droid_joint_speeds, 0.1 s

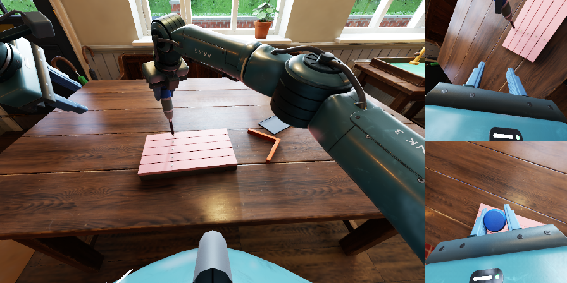R joints 100 -14 -88 39 -93 68 -163, 616 156 203, 40 31 -86, 61 -79 -1, 34. L joints 94 76 -63 124 -97 83 -22, 452 298 278, 63 -11 -77, -74 -38 -56, 48. Torso joints 277. Base. Head 0 42. Camera 113 0 452, 74 0 -67, 0 -100 0

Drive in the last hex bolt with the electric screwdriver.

[-0.01, 0.04, -0.01, 0.07, -0.01, -0.01, 0.04, 0.81, 0.01, -0.01, 0.00, 0.00, 0.00, 0.01, 0.01, 0.56, 0.000, 0.000, 0.000, 0.00, 0.00, 0.00]
